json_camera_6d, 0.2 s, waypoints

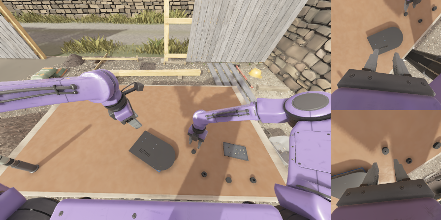R 180 205 687, 1 80 60, 82 33 -46, 44. L -122 45 469, 25 52 81, 45 69 -58, 42. Base. Camera 772, 0 -64 -77
{"right": {"position": [0.180, 0.205, 0.687], "rotation": [0.567, -0.502, 0.653, 0.824, 0.334, -0.458], "gripper": 0.044}, "left": {"position": [-0.122, 0.045, 0.469], "rotation": [0.861, -0.505, 0.064, 0.445, 0.685, -0.576], "gripper": 0.042}, "base": [0.000, 0.000, 0.000]}

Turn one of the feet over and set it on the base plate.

{"right": {"position": [0.189, 0.228, 0.711], "rotation": [0.334, -0.701, 0.630, 0.942, 0.247, -0.225], "gripper": 0.044}, "left": {"position": [-0.122, 0.045, 0.469], "rotation": [0.861, -0.505, 0.065, 0.445, 0.686, -0.576], "gripper": 0.042}, "base": [0.000, 0.000, 0.000]}
